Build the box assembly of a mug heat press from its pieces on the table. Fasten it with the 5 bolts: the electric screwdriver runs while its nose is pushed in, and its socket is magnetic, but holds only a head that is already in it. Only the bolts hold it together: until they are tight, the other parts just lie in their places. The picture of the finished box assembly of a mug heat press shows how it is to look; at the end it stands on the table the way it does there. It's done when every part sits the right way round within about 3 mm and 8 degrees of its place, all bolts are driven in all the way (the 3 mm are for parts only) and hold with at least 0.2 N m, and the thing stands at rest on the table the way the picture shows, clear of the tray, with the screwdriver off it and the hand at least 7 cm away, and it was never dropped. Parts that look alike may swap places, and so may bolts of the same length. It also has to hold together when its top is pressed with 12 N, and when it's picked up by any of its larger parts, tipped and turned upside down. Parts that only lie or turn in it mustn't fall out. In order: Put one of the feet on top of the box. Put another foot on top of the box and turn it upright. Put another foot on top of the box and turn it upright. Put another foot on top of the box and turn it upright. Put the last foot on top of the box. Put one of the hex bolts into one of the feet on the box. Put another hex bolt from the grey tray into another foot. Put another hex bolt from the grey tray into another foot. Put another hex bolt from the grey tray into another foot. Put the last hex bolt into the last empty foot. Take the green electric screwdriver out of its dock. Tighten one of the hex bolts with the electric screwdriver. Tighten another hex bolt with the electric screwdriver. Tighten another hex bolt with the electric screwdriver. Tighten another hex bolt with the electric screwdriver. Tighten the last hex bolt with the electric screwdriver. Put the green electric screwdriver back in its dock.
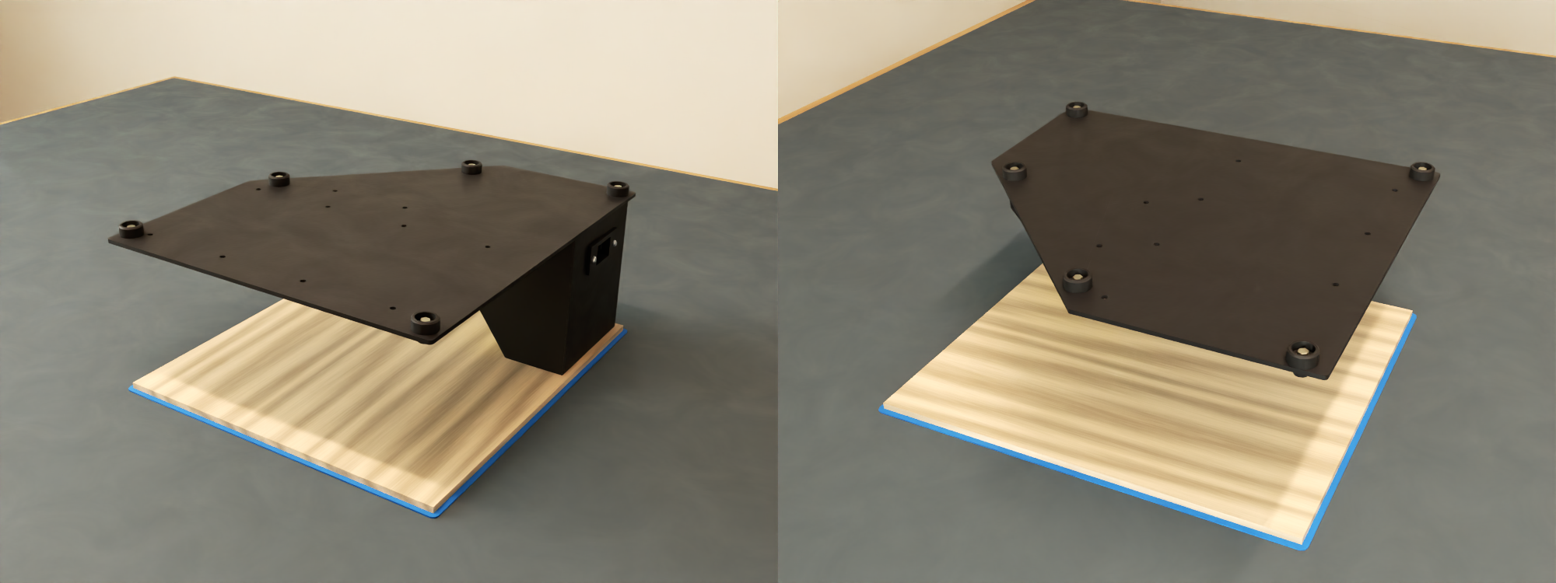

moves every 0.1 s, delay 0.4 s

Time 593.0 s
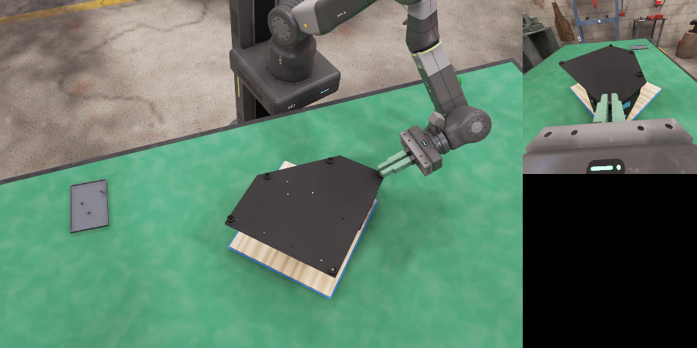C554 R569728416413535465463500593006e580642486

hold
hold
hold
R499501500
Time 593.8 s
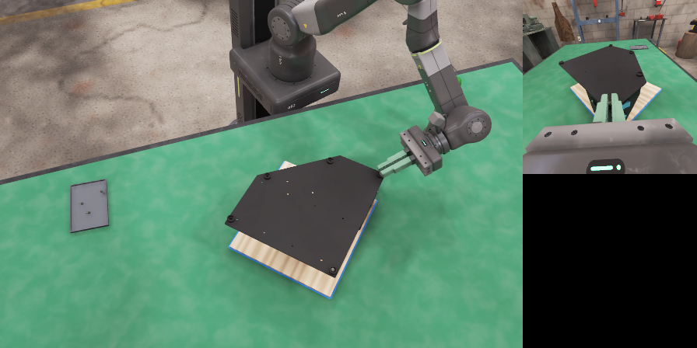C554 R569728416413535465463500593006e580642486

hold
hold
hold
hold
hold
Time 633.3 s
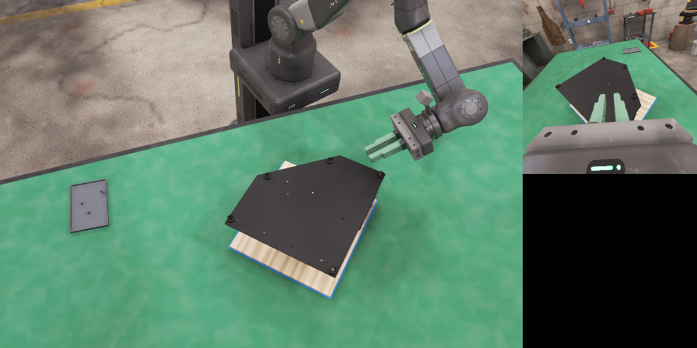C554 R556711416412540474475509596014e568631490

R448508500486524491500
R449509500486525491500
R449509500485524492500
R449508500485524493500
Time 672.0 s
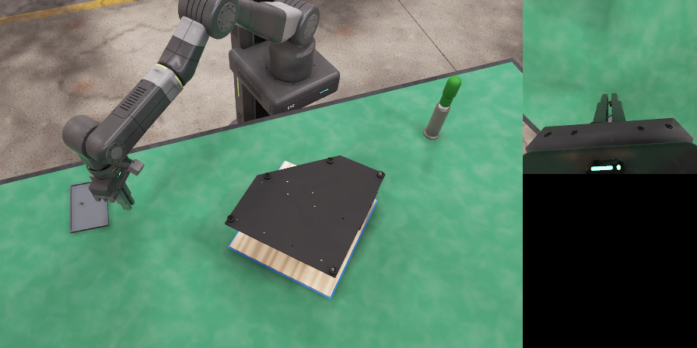C554 R421741399520597488478492403006e470652468

R552476490496504480500
R551478490497504480500
R547481490497503483500
R543485492498503486500
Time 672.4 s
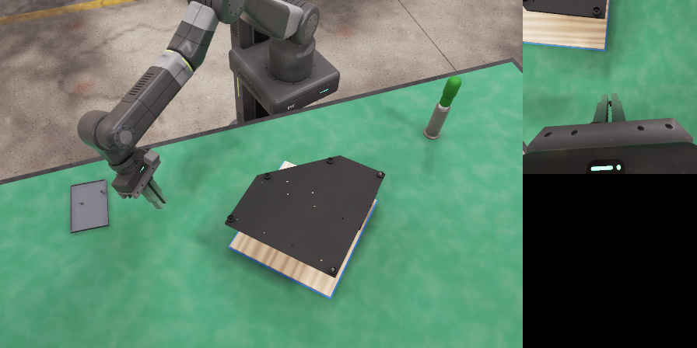C554 R443732395543588479467493406006e475645472

R535493494499502490500
R526500496
R514505498499500498500
R506507499
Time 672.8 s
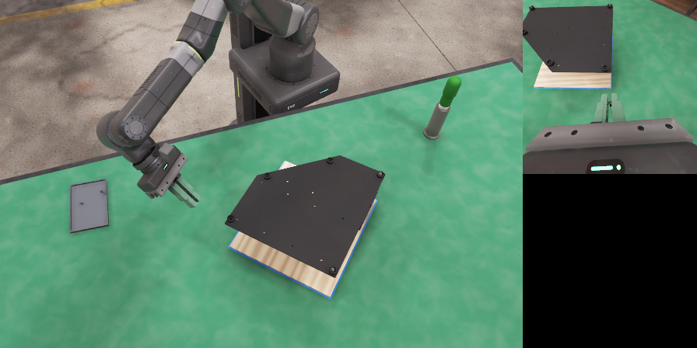C554 R464724391562573472461498408006e480640474

hold
R500501501
hold
hold
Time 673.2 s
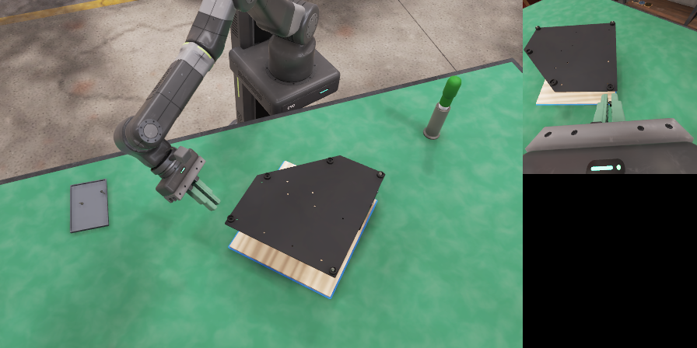C554 R473724389567569471460500409006e483639473

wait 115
R502499501
R504499499
R507499497
R512499496
R515499495
R515498494
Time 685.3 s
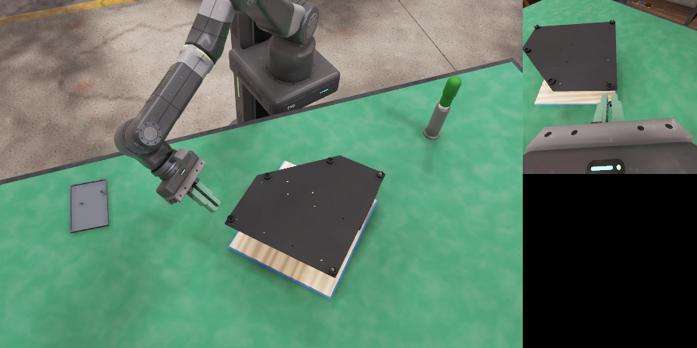C554 R474725389567568471460500409006e483639473

R514499494
R512500495
R510501497
R507502498
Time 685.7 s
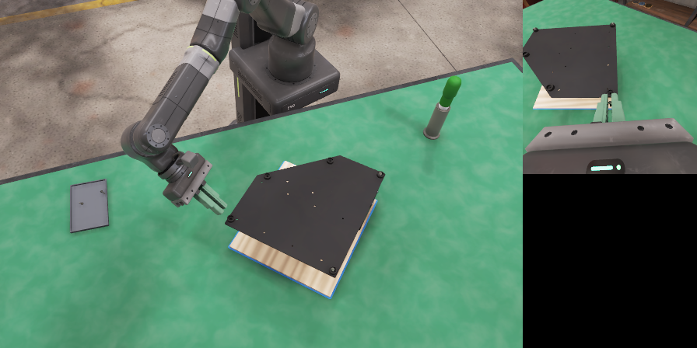C554 R479725386567568471460500409006e486639472

R504503499
R502503500
hold
hold
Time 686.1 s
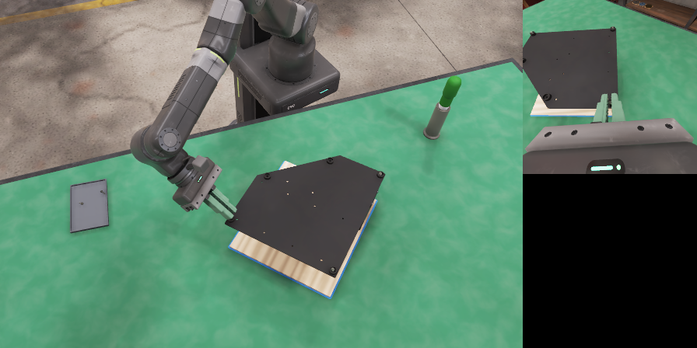C554 R483726384567568471460500409006e488639471

R500499501
hold
hold
hold
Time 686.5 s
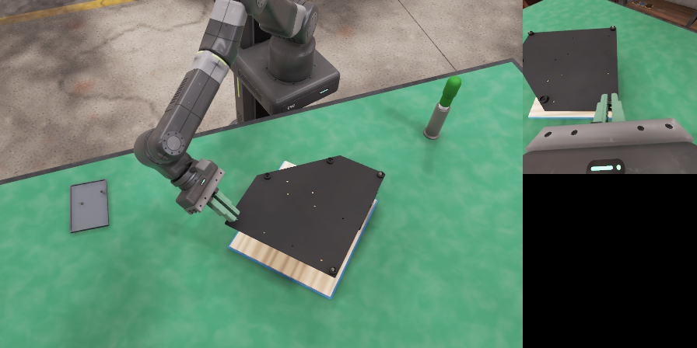C554 R484727384567568471460500409006e488639470

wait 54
R500499502
hold
hold
hold
hold
hold
hold
hold
hold
hold
hold
hold
hold
hold
hold
hold
hold
hold
hold
hold
hold
hold
hold
hold
hold
hold
hold
hold
hold
hold
hold
hold
hold
hold
hold
hold
R500500501
R500501501
R500502501
R501502501
R500502501499500497500
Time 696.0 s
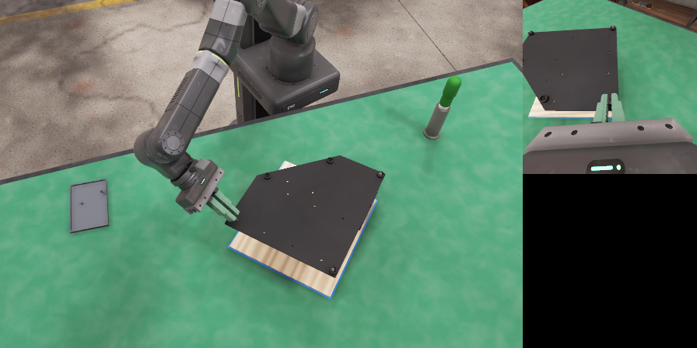C554 R484727384567568471460500409006e488639470

R500502502497500493500
R500501502495500489500
R500500502495500488500
R500500501495500489500
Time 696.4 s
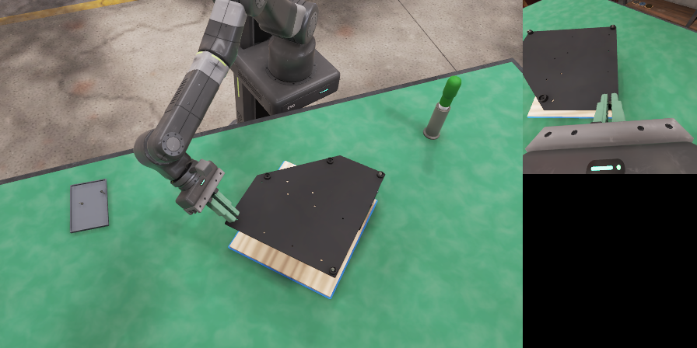C554 R484728384567568470460500409006e488640470

R500500501495500489500
R499499502495500488500
R499498502495500488500
R499498502496500492500
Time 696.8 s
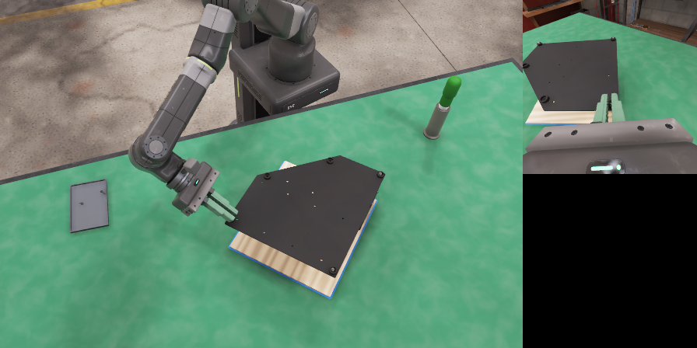C554 R483727384577554466459500409006e483643469

R499499502498500496500
R500500501
R500502501
hold
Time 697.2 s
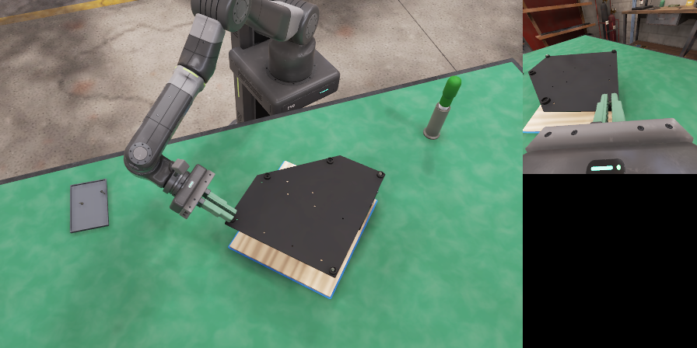C554 R483727384585537463459501409006e477648468

hold
hold
hold
hold
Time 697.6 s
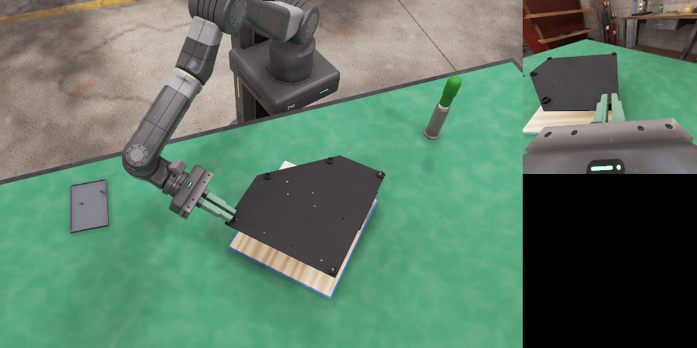C554 R483728384585536462460501409006e476649468

hold
hold
hold
hold
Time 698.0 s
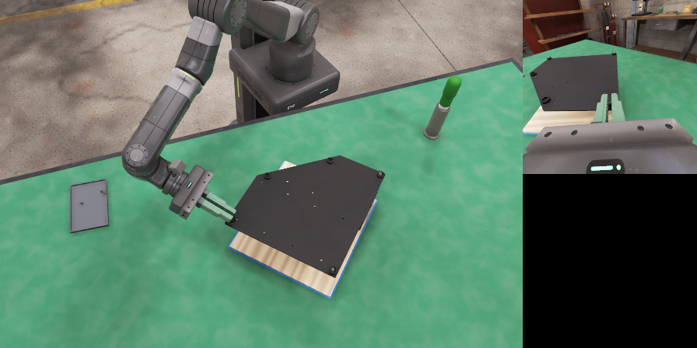C554 R483728384586536462459501409006e476649468

hold
hold
hold
hold
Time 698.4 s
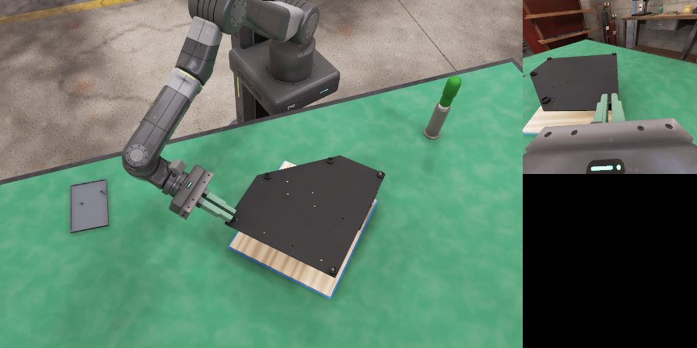C554 R483728384586536462460501409006e476649468

hold
hold
hold
hold
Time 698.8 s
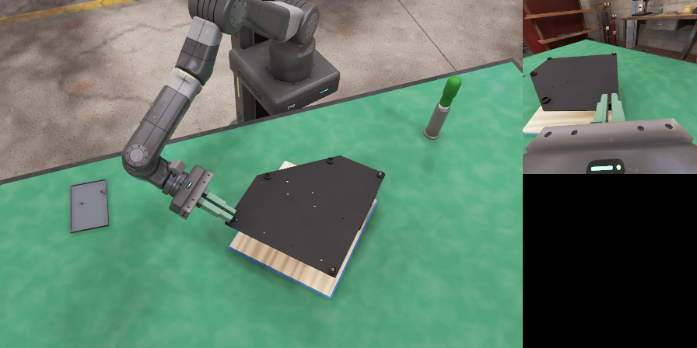C554 R483728384586536462460501409006e476649468

hold
hold
hold
hold
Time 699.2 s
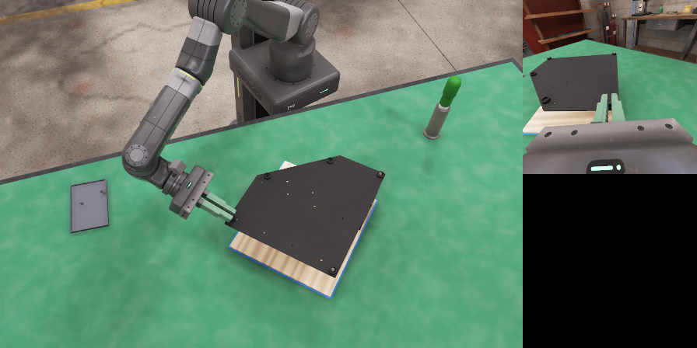C554 R483728384586536462460501409006e476649468

hold
hold
hold
hold
